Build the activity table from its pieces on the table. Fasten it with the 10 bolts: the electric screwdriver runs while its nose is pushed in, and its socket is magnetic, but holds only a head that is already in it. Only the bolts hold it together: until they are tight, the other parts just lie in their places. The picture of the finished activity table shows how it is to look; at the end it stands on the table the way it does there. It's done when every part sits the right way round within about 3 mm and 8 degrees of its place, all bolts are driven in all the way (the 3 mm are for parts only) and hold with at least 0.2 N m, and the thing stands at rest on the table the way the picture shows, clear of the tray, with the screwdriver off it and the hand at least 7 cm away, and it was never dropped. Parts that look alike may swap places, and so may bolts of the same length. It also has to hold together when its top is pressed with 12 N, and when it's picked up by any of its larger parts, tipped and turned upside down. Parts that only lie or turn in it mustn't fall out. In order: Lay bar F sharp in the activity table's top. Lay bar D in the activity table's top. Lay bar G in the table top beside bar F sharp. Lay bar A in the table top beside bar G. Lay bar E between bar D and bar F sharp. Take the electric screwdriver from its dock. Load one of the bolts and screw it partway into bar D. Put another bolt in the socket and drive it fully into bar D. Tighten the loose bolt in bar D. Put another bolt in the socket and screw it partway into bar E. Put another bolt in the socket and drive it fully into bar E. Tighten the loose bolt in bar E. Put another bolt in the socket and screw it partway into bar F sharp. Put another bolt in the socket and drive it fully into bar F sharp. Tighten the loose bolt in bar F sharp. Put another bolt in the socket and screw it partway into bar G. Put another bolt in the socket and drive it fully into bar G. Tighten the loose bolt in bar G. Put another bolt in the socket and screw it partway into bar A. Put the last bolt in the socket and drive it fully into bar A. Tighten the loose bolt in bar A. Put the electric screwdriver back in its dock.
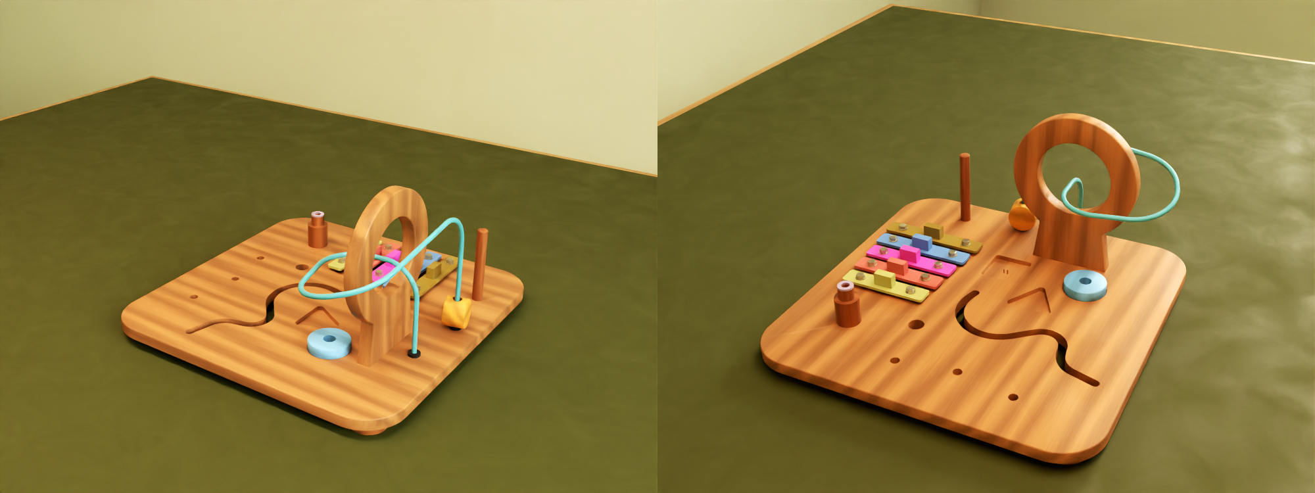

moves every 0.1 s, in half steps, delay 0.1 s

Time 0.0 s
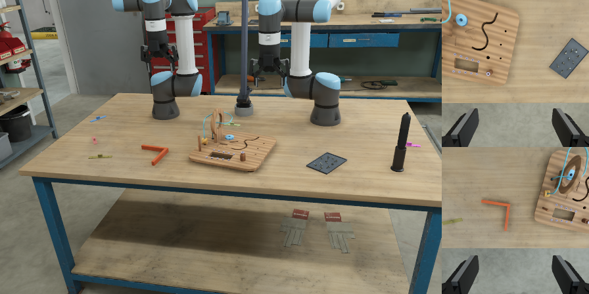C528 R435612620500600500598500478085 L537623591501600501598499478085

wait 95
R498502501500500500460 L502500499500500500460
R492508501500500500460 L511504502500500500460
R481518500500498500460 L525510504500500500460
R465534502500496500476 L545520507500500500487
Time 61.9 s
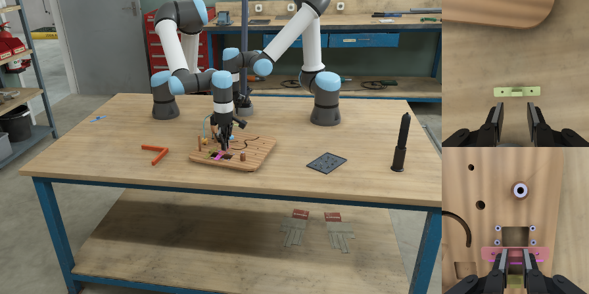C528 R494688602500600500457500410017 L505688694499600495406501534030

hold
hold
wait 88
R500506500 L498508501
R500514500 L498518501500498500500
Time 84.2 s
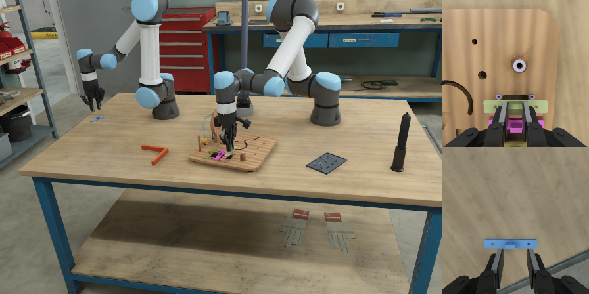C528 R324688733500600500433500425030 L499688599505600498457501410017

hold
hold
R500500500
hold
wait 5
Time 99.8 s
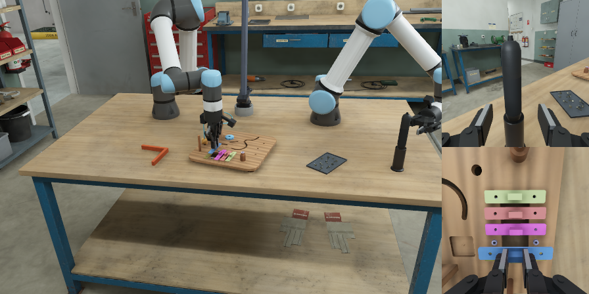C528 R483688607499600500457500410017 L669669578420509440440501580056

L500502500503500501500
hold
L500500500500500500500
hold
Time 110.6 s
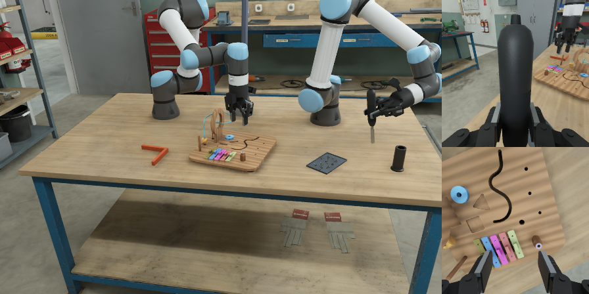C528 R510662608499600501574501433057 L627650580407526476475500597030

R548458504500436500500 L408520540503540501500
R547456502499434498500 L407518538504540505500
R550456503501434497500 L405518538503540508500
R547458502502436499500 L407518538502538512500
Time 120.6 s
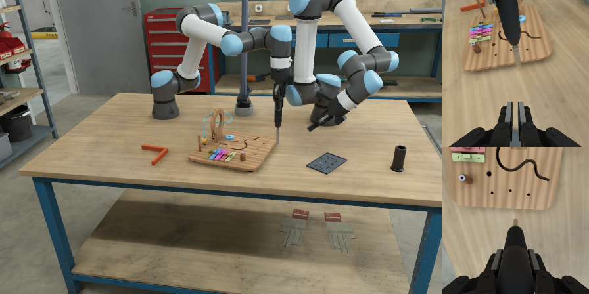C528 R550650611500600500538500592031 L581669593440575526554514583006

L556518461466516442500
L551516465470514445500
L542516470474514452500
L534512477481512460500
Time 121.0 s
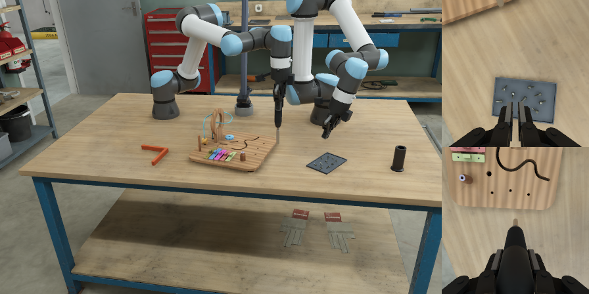C528 R550650611500600500538500592031 L593674585478597511568508573006

L524508485488508472500
L514504491492504484500
L505502496495502491500
hold
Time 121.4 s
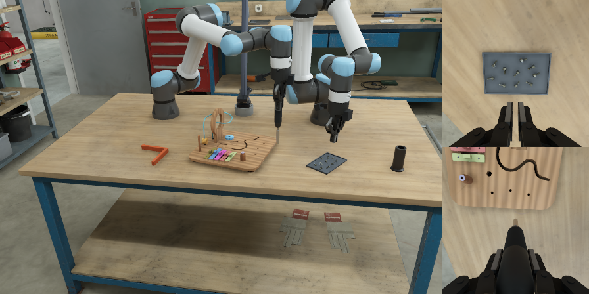C528 R550650611500600500538500592031 L599675581498600502573500568006

hold
hold
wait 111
R500498500500504500500 L498504501
R500494500500512500500 L494514500
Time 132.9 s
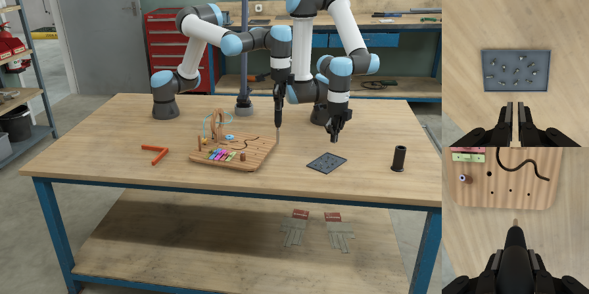C528 R550650611500600500538500592031 L599676581500600501573500568006

R498488501500526500500 L487528498500504500500
R500482500500544500500 L480546497500506500500
R500476500500556500500 L473556497500506500500
R500474500500564500500 L475554496500506500500
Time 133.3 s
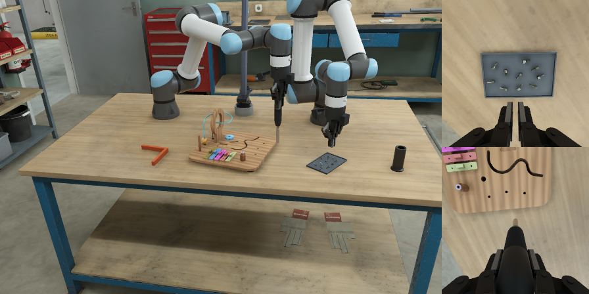C528 R550648611500600500556500583031 L596682581500600501575500566006

R500472500500566500500 L480546499
R502474499500568500500 L487534500498504501500
R502474499500568500500 L491524499
R500474500500568500500 L493520498
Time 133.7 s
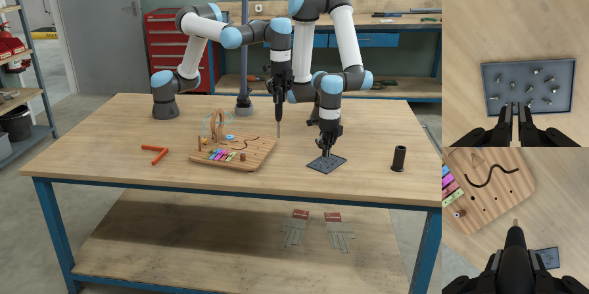C528 R550642611500600499592500540031 L592692581500600501577499563006

R500474500500568500500 L494518500
R502474499500568500500 L496518501
R502474499500568500500 L498514501
R502474499500568500500
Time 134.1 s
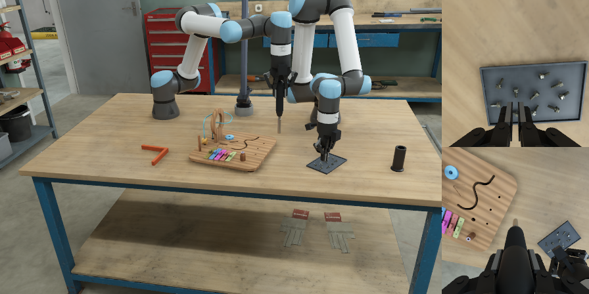C528 R551637611500600499599500490031 L591696580500600501577500563006

R502474499500568500500
R500476500500566500500
R500478500500564500500
R500482500500556500500
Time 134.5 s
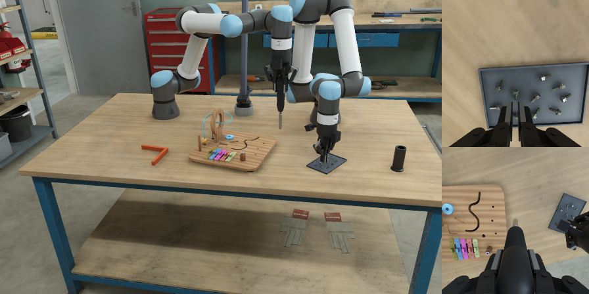C528 R551632611500600499585500448031 L591697580500600500577500563006

R500492500502544499500
R502502499500526500500
R500506500500514500500
hold
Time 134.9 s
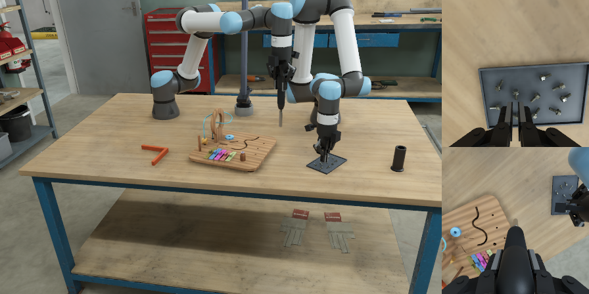C528 R551631611500600500564500423031 L591697580500600500577500563006

hold
R500498500500500500500
hold
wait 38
L500504500
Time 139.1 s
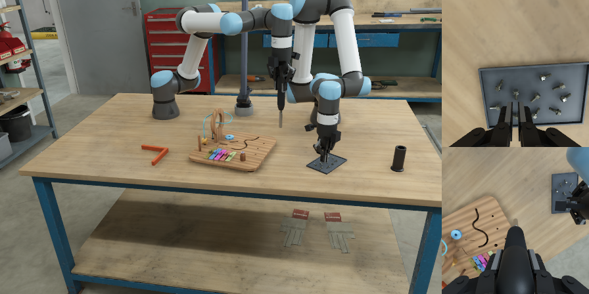C528 R551631611500600500561500421031 L591697580500600500577500563006

L500510500500498500500
L501512502
L501512502502498499500
L500510500
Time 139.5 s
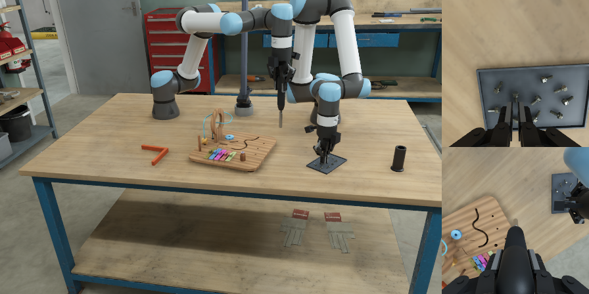C528 R551631611500600500561500421031 L591699581500600501577500564006

L498508501
L498506501
L500506500
L500504500
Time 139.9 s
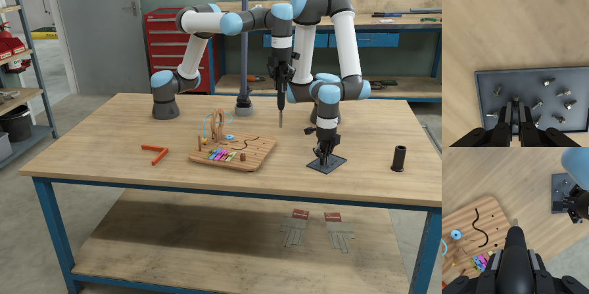C528 R551631611500600500561500421031 L591700581500600501577499564006

L500504500
hold
L500502500
L500502500
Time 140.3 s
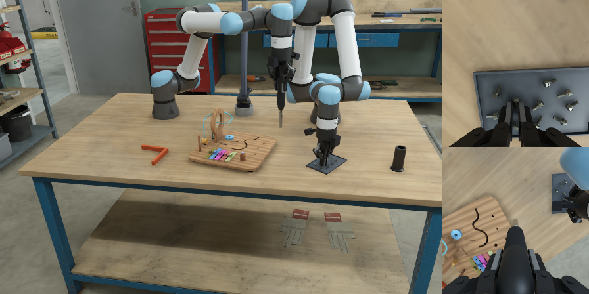C528 R551631611500600500561500421031 L591701581500600501577499564006

hold
hold
hold
hold
hold
hold
hold
hold
L500502500
hold
hold
hold
hold
hold
hold
hold
hold
L500500500
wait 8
L500498500
hold
L500500500
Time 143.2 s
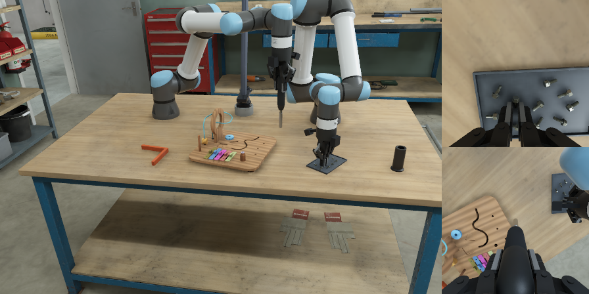C528 R551631611500600500561500421031 L591701581500600501577499564006

hold
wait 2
L500500500500500500494
hold
hold
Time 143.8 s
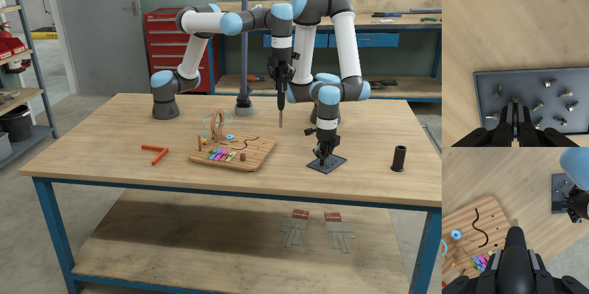C528 R551631611500600500561500421031 L591701581500600501577499564003

hold
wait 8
L500492500
L501482502
L495470504501498504500
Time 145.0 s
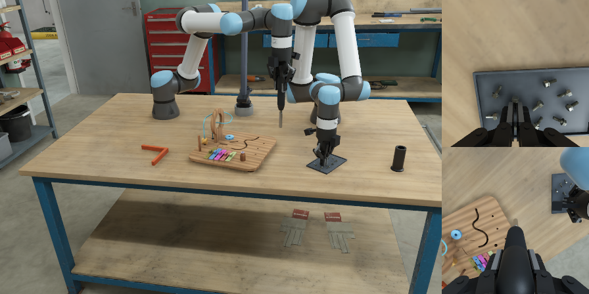C528 R551631611500600500561500421031 L591701581500600501577499564003

L488460509505494513500
L475462520511490526500
L460474531519486540500
L450484539527482550500
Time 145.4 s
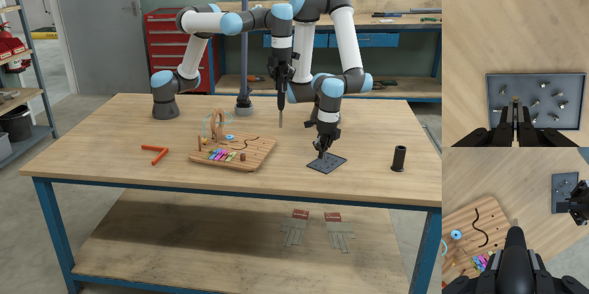C528 R551631611500600500561500421031 L587693584487599506573505569003

L448486544533480556500
L446486545536480557500
L444484546537480557500
L444484546540482558500
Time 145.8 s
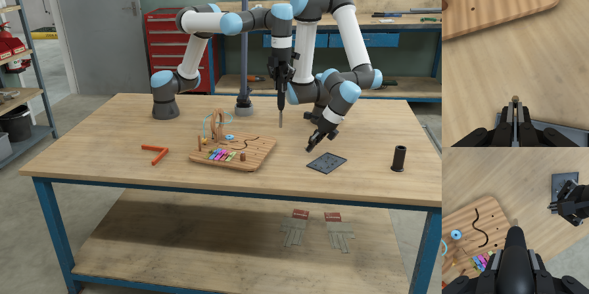C528 R551631611500600500561500421031 L577690592453586521560513579003

L445482543542484557500
L449482542541486553500
L454482538539490548500
L460486531531492540500
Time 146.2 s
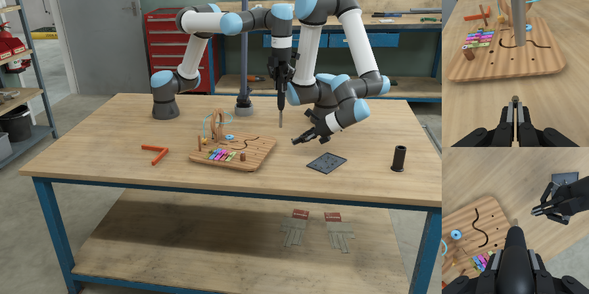C528 R551631611500600500561500421031 L563685603419548534543508590003

L466488525526496531500
L471490519518498521500
L474492516512498515500
L479494514508498510500
